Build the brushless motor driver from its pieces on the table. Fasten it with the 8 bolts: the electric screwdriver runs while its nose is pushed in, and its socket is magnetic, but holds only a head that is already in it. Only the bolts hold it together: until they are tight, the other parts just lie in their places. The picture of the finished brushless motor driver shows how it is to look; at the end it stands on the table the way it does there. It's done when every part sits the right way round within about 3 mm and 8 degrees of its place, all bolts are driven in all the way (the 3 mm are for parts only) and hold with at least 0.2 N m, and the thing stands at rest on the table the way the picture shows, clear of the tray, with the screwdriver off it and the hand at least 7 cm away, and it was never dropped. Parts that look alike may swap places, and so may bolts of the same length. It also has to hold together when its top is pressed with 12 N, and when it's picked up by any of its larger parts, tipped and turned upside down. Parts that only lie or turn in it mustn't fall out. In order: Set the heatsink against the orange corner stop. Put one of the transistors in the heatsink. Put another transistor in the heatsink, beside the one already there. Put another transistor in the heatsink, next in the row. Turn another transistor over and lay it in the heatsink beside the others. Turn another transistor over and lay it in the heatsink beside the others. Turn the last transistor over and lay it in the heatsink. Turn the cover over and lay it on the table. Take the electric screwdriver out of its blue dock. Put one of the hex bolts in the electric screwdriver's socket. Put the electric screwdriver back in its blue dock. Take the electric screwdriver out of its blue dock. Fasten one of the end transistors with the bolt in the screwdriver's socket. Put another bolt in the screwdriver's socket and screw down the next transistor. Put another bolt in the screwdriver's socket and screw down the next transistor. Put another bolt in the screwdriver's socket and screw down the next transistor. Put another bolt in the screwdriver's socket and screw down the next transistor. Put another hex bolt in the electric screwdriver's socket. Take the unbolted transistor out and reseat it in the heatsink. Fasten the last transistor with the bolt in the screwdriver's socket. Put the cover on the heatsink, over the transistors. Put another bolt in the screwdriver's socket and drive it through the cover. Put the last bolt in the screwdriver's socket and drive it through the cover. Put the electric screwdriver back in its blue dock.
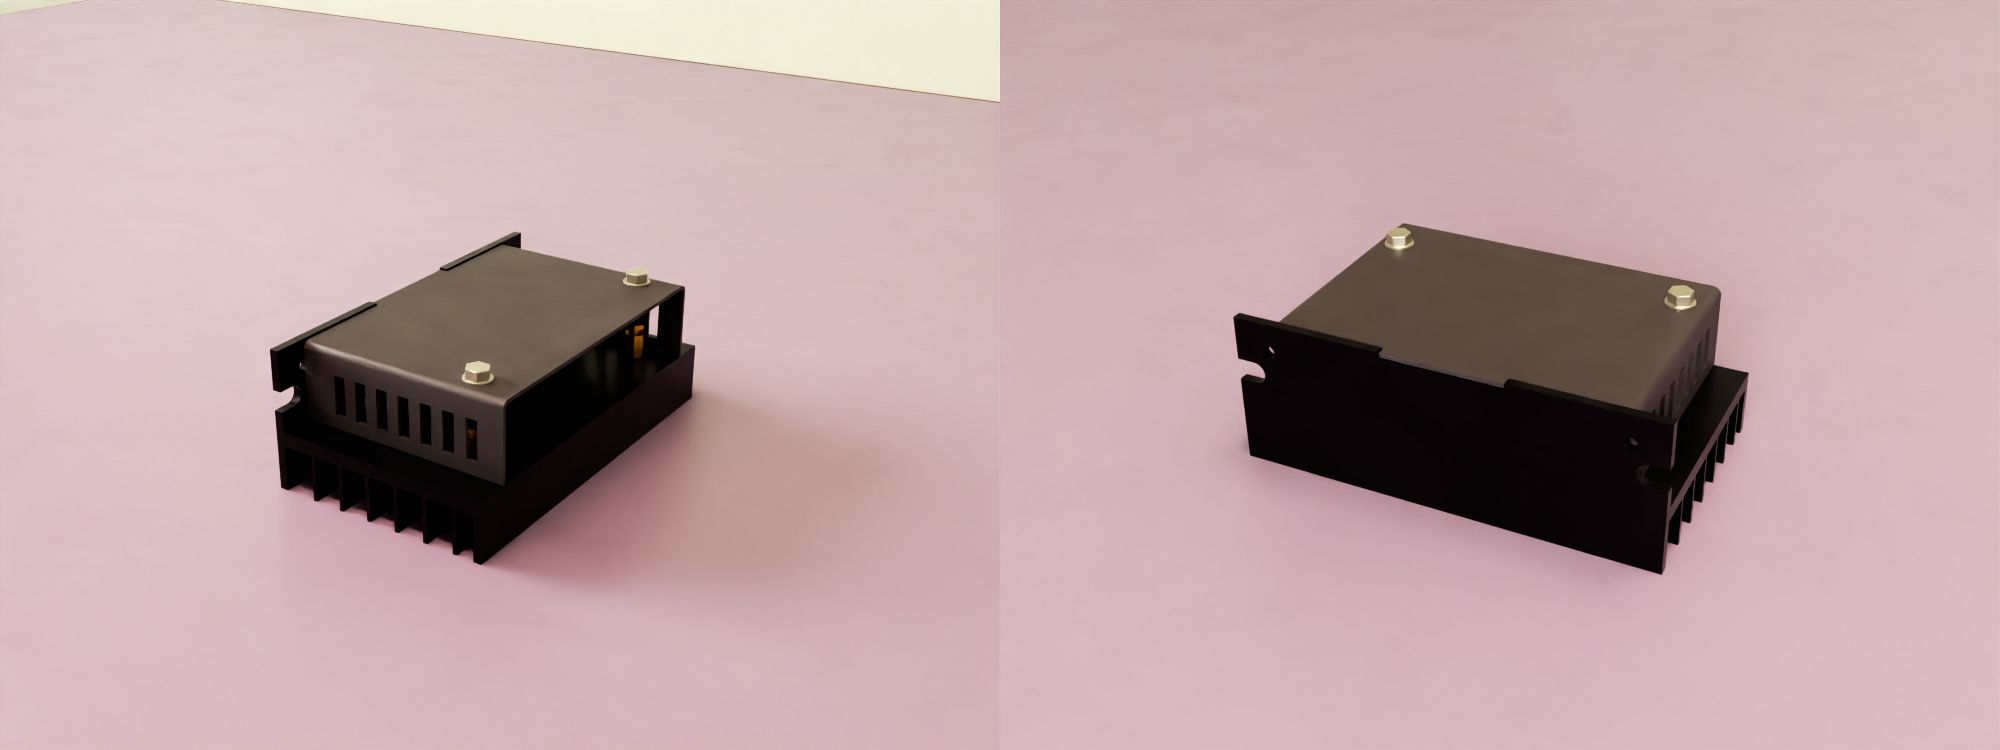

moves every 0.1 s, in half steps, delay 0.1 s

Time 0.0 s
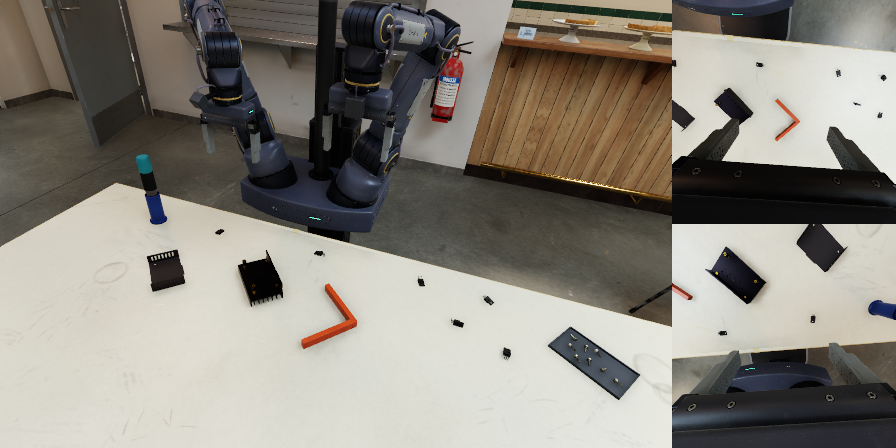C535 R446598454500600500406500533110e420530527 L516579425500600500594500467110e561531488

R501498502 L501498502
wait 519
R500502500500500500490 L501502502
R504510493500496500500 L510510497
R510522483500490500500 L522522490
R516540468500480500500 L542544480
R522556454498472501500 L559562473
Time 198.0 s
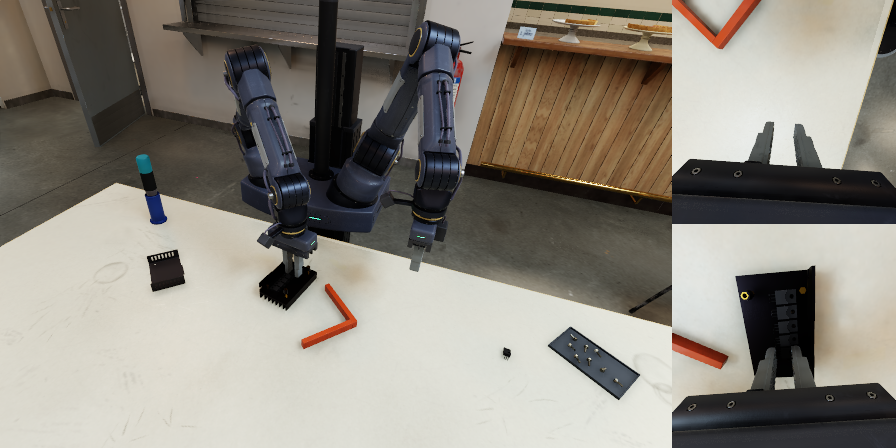C535 R485659421503600500413502549018e454552476 L555636407500600500533500594024e558534473

hold
hold
hold
hold
hold
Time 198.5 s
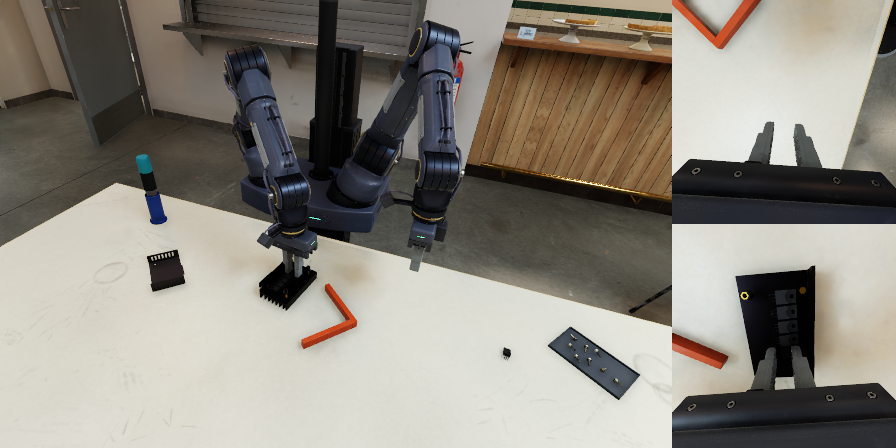C535 R485659421503600500413502549018e454552476 L555636407500600500533500594024e558534473

hold
hold
hold
hold
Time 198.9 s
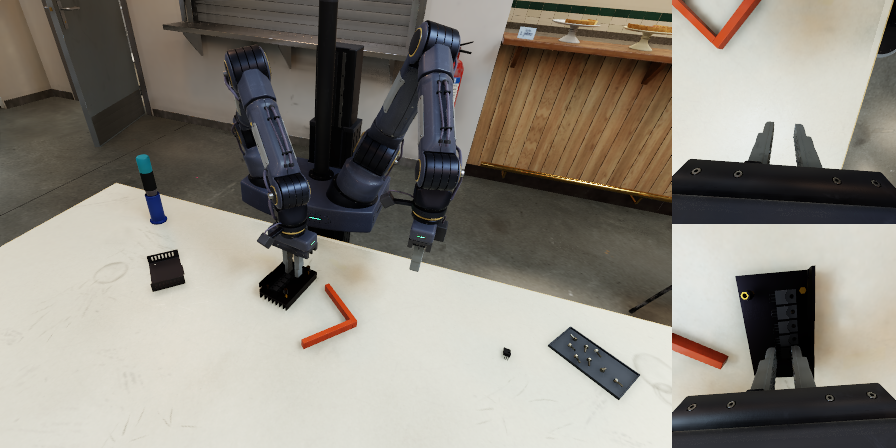C535 R485659421503600500413502549018e454552476 L555636407500600500533500594024e558534473

hold
hold
hold
hold
hold
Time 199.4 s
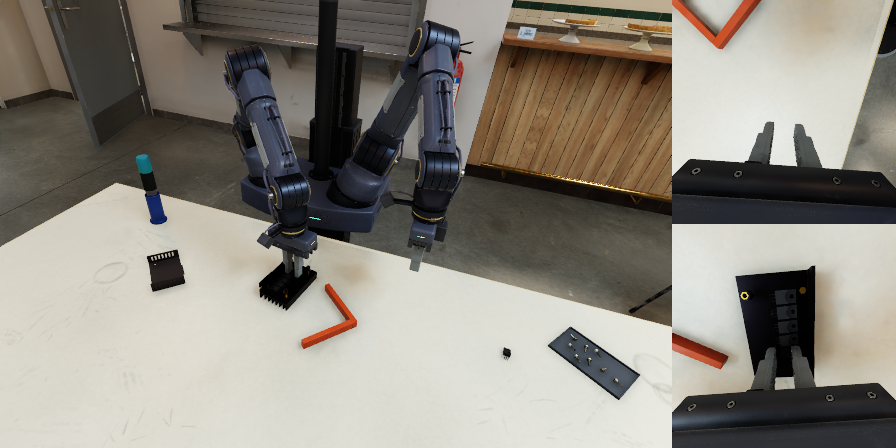C535 R485659421503600500413502549018e454552476 L555636407500600500533500594024e558534473

hold
hold
hold
hold
hold
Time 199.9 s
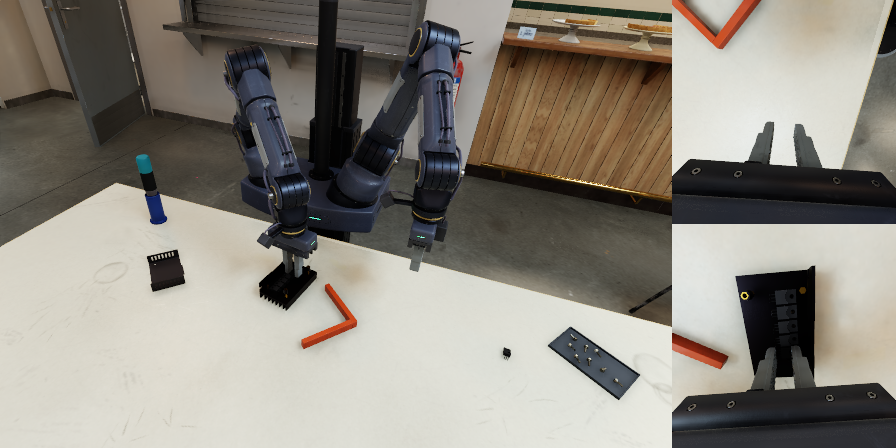C535 R485659421503600500413502549018e454552476 L555636407500600500533500594024e558534473

hold
hold
hold
hold
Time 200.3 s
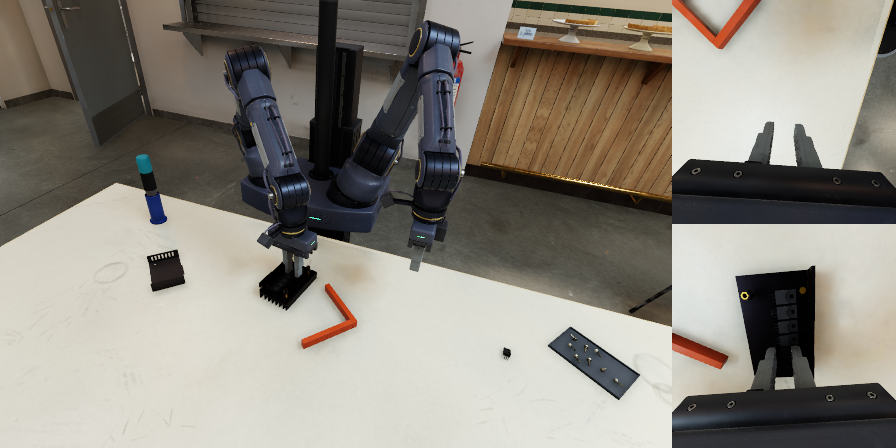C535 R485659421503600500413502549018e454552476 L555636407500600500533500594024e558534473

hold
hold
hold
hold
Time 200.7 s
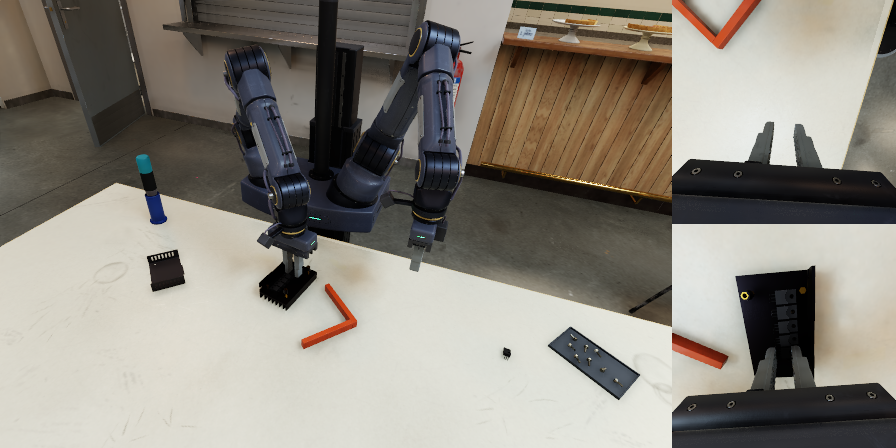C535 R485659421503600500413502549018e454552476 L555636407500600500533500594024e558534473

hold
hold
hold
hold
hold
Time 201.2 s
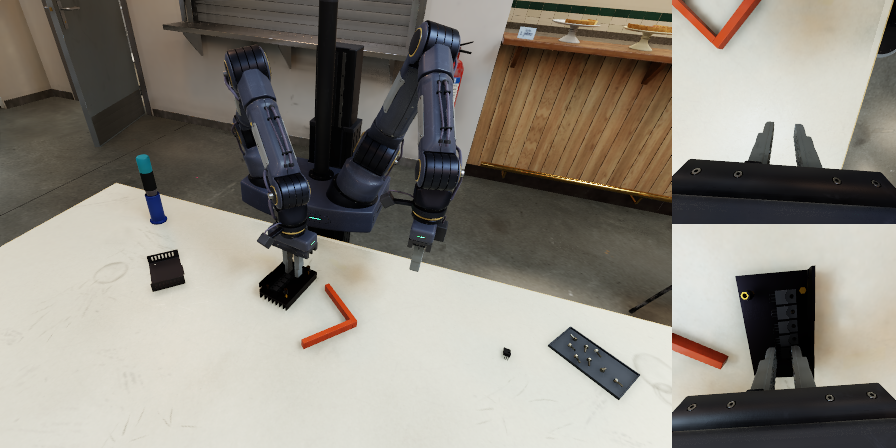C535 R485659421503600500413502549018e454552476 L555636407500600500533500594024e558534473

hold
hold
hold
hold
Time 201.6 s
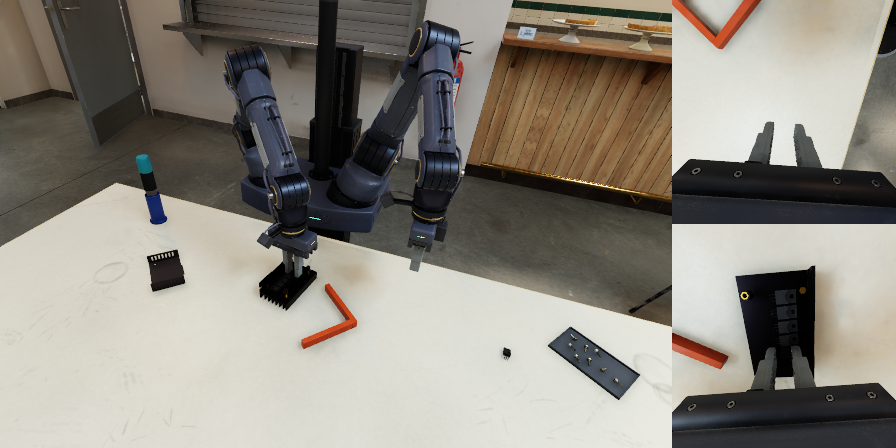C535 R485659421503600500413502549018e454552476 L555636407500600500533500594024e558534473

hold
hold
hold
hold
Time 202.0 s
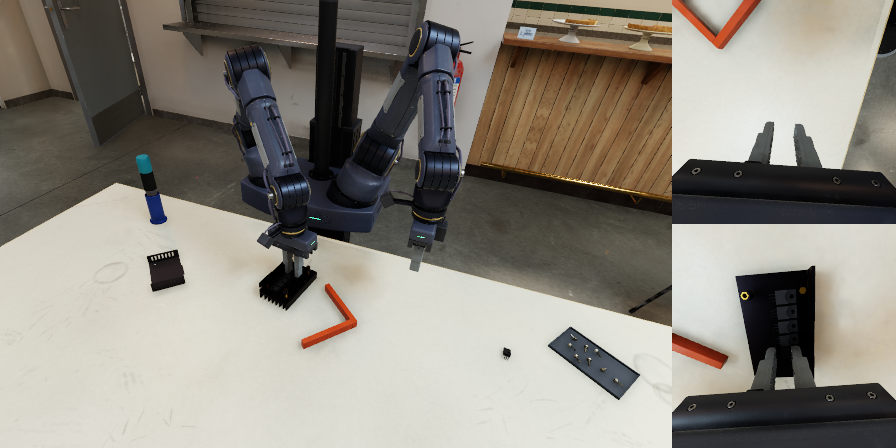C535 R485659421503600500413502549018e454552476 L555636407500600500533500594024e558534473

hold
hold
hold
hold
hold
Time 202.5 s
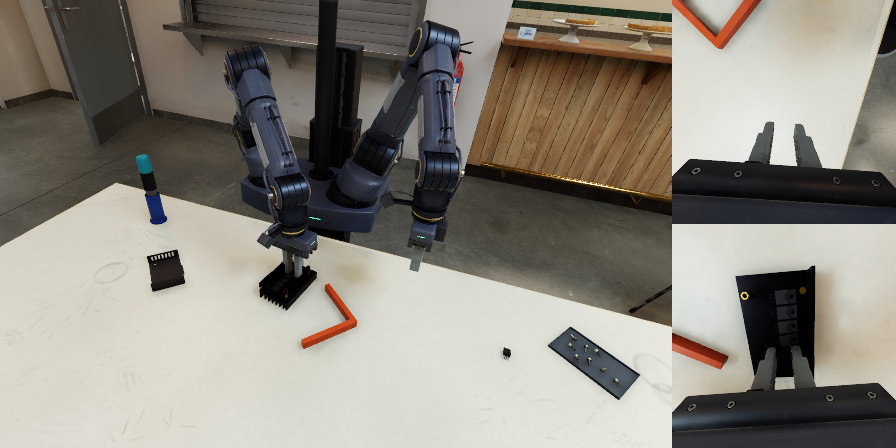C535 R485659421503600500413502549018e454552476 L555636407500600500533500594024e558534473

hold
hold
hold
hold
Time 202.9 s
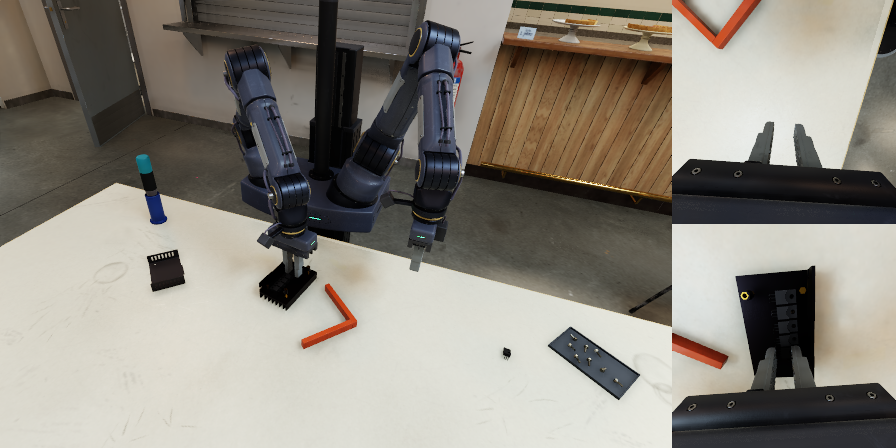C535 R485659421503600500413502549018e454552476 L555636407500600500533500594024e558534473

hold
hold
hold
hold
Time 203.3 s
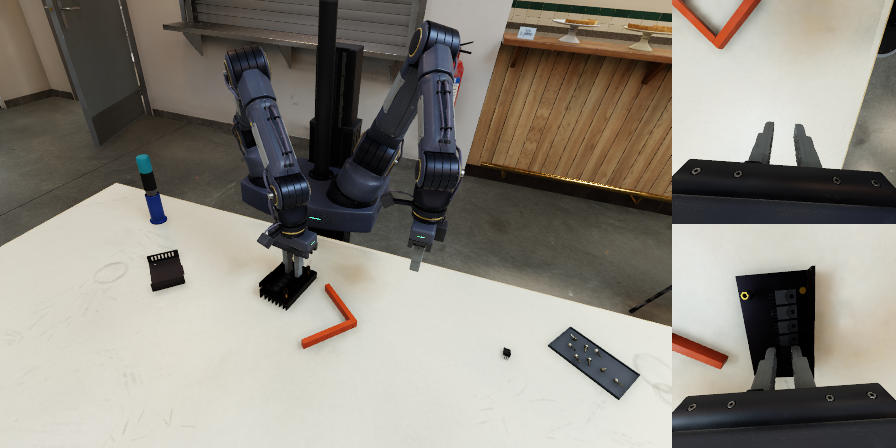C535 R485659421503600500413502549018e454552476 L555636407500600500533500594024e558534473

hold
hold
hold
hold
hold
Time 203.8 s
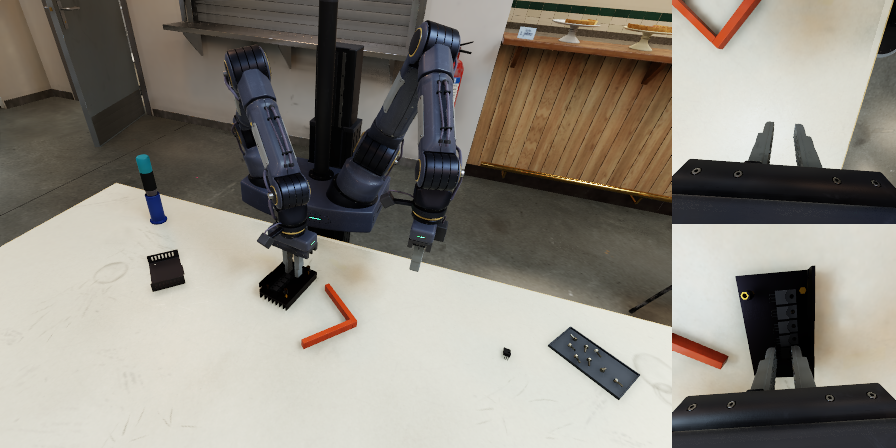C535 R485659421503600500413502549018e454552476 L555636407500600500533500594024e558534473

hold
R501504502500500500515
R501504502500500500504
hold
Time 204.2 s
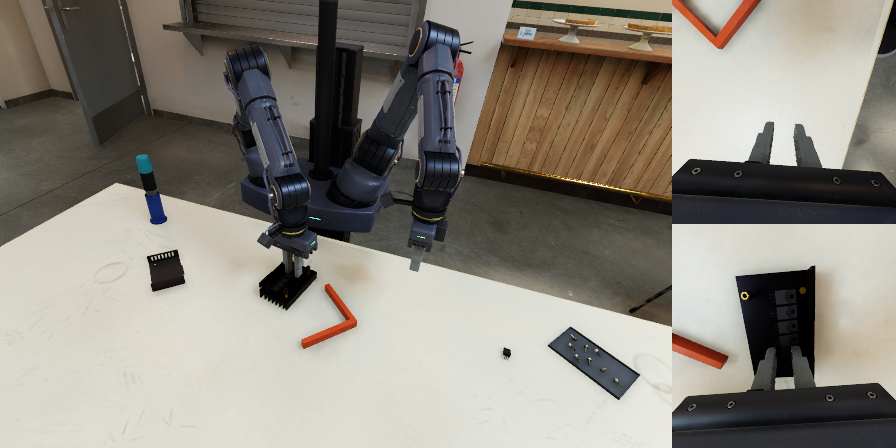C535 R485659421502600500413502549018e454552476 L555636407500600500533500594024e558534473

R499502502 L505500496500506500500
R499496502 L514502490500516500500
R499482502 L529508479500530500500
R498462501499500498506 L547510468500546500500
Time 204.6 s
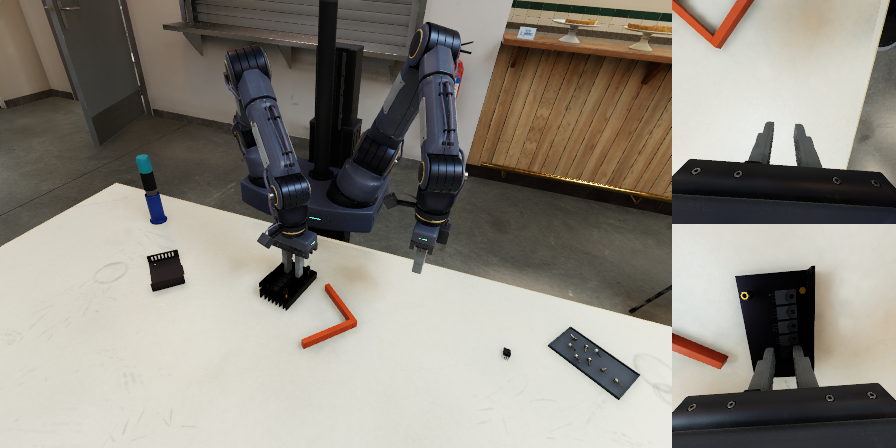C535 R485659421502600500413502549022e454552476 L557637405500600500540500592024e558534472

R494448502498502494500 L559514460498560501500
R489444505495506489500 L565516457498564501500
R478450510493512477500 L566518454500568500500
R471462514489518462500 L568520454499568498500
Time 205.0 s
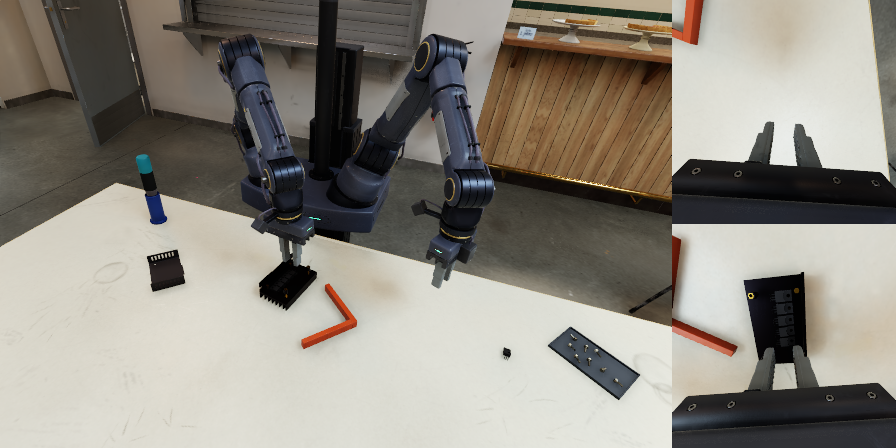C535 R483649422508600497414508551025e450548480 L570640397500600500574500567024e560539464

R463470517489520453500 L566520452498568499500
R462474519490520451500 L562518455498566501500
R461474517492520448500 L564520455500568500500
R459476518494520448500 L564520453499568498500
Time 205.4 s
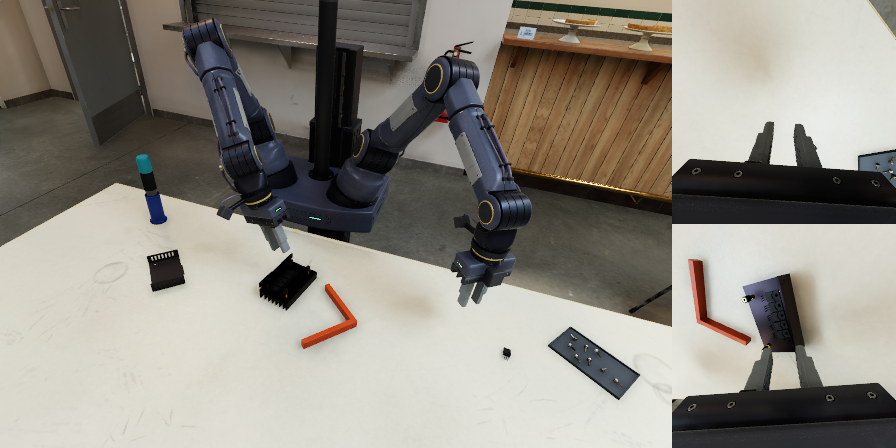C535 R476643425539591487431539561028e429542488 L584645386499600500597501524024e566547455

R457474518496518449500 L564520453498566499500
R458470520498518449500 L564518455498566501500
R457468518497516447500 L559522460500562500500
R458468520499514446500 L549524467499554498500
